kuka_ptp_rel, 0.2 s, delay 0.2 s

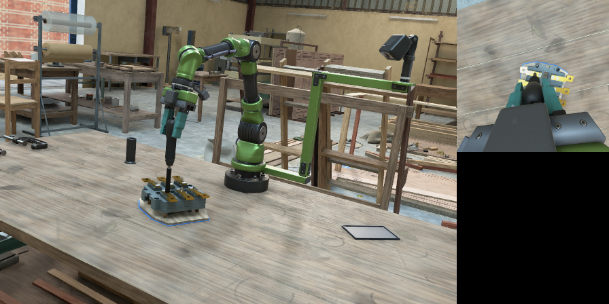R joints -2 15 -3 87 -21 75 -18, 470 -4 262, 25 -1 -97, -6 -100 0, 35. Camera 1481 820 532, -83 -51 -23, -54 83 10

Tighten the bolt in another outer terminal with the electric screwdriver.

PTP_REL {A1 0.03, A2 -0.23, A3 -0.05, A4 -1.44, A5 -0.69, A6 2.04, A7 -0.80}
GRIP(0.2)
